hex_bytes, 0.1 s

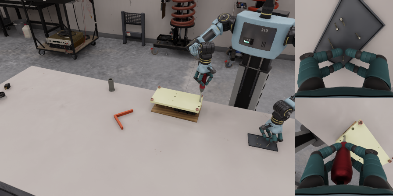R 329 696 1110, 4 100 -1, -91 4 -42, 7, tips 19 -12 128, 19 10 127, -19 10 128, -19 -12 128. L 675 914 857, -3 100 -1, -31 0 95, 4, tips 19 10 109, 19 -10 109, -19 -10 109, -19 10 109. Base. Camera 929, 0 59 81, 100 0 0

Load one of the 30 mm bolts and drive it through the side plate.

801805814800800800FFF800800800800800800800800800800800800800800800800800800F75800800800800800800800800800800800800800800800
